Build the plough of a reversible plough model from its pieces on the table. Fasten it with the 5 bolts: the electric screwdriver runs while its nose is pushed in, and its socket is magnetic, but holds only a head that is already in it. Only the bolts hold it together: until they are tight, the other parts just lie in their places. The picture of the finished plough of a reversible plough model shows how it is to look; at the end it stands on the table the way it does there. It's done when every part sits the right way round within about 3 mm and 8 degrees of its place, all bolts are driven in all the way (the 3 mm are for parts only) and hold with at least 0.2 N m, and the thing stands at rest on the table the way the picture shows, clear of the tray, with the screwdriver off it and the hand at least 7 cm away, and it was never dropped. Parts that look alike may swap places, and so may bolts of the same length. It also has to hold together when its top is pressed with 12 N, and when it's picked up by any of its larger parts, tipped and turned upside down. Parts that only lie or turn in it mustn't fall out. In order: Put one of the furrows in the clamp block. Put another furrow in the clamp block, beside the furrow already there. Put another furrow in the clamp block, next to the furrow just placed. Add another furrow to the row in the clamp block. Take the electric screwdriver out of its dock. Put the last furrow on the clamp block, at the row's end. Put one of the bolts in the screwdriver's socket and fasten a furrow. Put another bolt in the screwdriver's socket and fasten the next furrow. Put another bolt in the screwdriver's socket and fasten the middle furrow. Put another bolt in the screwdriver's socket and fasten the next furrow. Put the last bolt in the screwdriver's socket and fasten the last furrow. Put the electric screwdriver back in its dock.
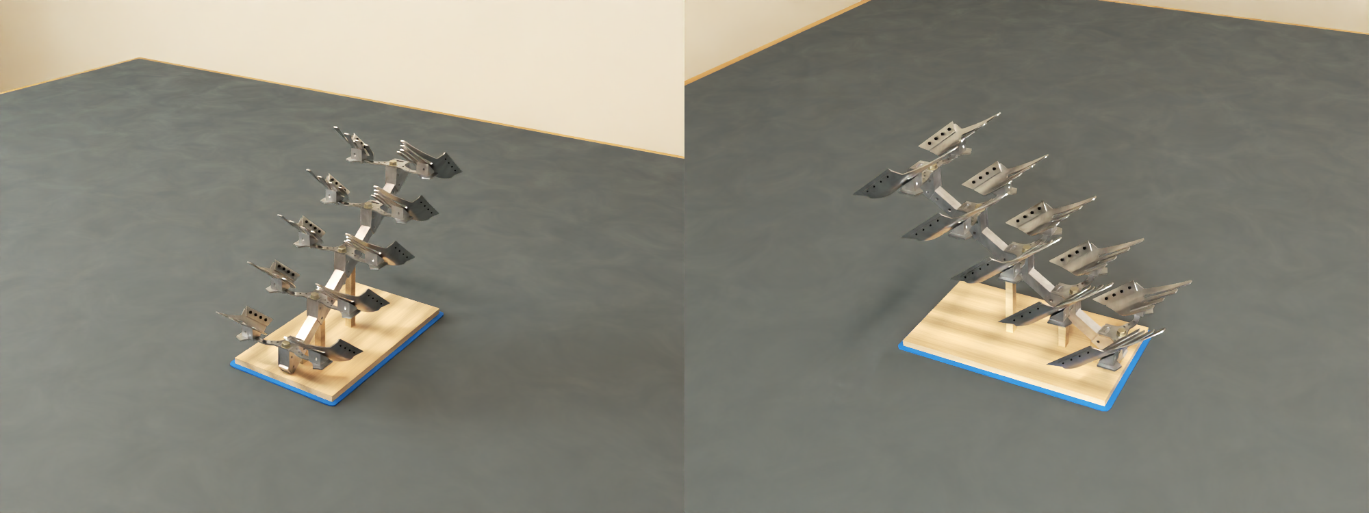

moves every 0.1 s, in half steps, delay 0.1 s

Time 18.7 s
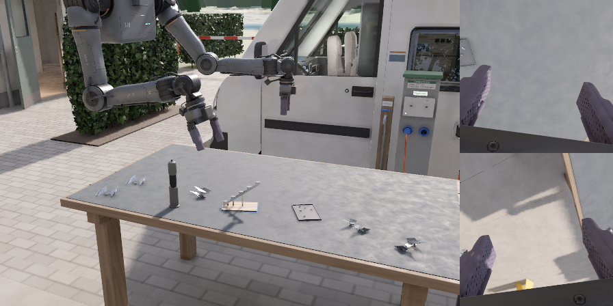C518 R480605593538590479562492578094e374574636 L564611744499600500522501597094e477553751

R467450434486518474500 L557454572500486500500
R467452429485516472500 L550458580500486500500
R464456433486516474500 L538460588502486499500
R467460438485516476500 L529462596502488499500
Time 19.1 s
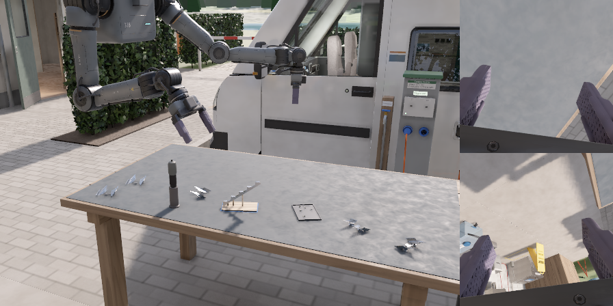C518 R472594578552578464570486570094e366574641 L576601761499600499512501599094e488541758

R473466444487512480500 L520466601500488500500
R477474458490510485500 L511470601500486500500
R484482474494506489500 L503474598500486500500
R489488483496504493500 L494482591500488500500
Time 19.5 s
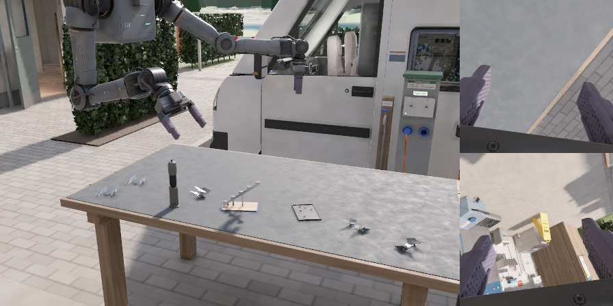C518 R467588568558567453574482565094e363574644 L580594783499600499502501600094e492533768

R496496493 L490488575502490499500
L490492558502492499500
R499500498 L490496537500496500500
L493496524500498500500
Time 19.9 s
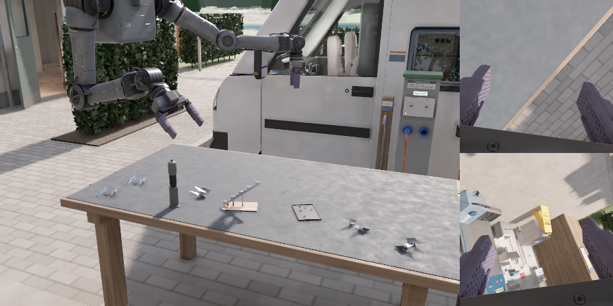C518 R466587566559565452574481564094e363574645 L578592798499600499495501600094e491532774

L497498511500498500500
hold
hold
hold
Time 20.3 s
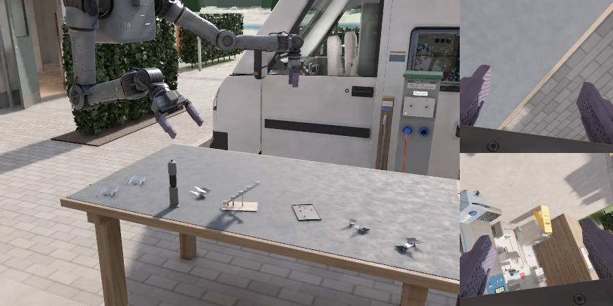C518 R466587566559565452574481564094e363574645 L577591800499600499494501600094e491532775

hold
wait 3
B503502495
B509505486
B516508476
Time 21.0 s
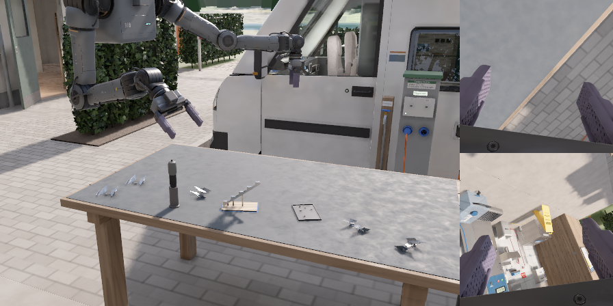C518 R465587565558565451575481563094e363574645 L581591797499600499496501600094e494532773

B522511466
B528513457
B534516448
B539518441
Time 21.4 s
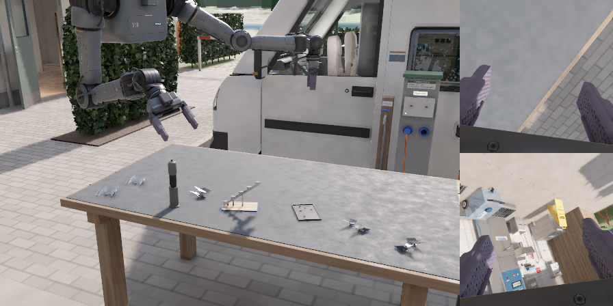C518 R460587556551565444583481553094e369574649 L604591771499600499509501600094e515532759

B544520434
B547521429
B549522425
B551523423
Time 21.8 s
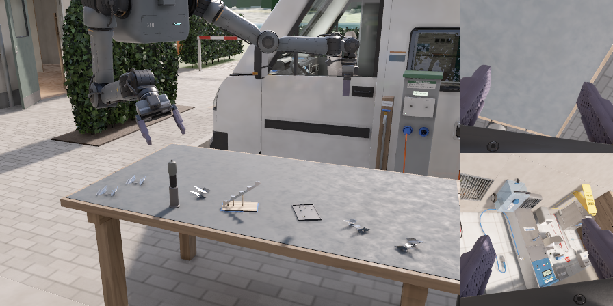C518 R450587544540565435591481537094e377574652 L632591729499600500527501596094e539532738

B551523422
B551523422
B550522424
B548521427
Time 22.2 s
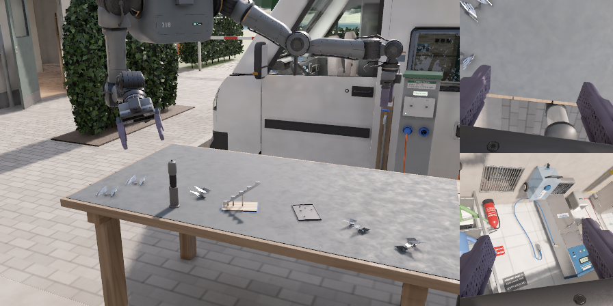C518 R433587531521565427597481511094e393574654 L658591660499600500552501586094e573532689

B545520432
B541519438
B536517445
B531515453
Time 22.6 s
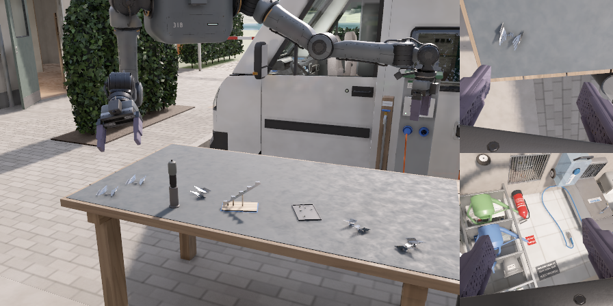C518 R421587525508565424598481494094e401574654 L664591613499600500566501575094e584532660

B525512462
B518509471
B511506481
L499502503 B505503491
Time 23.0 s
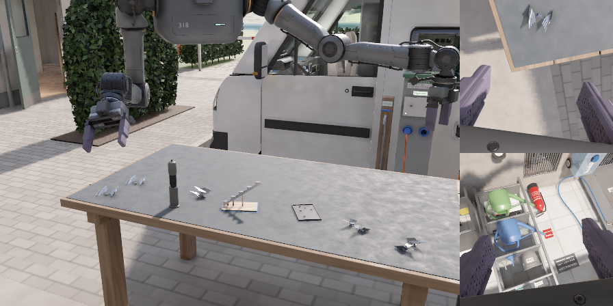C518 R412586522500565424597481483094e408574652 L664591583499600500574501568094e590532636

hold
hold
hold
hold
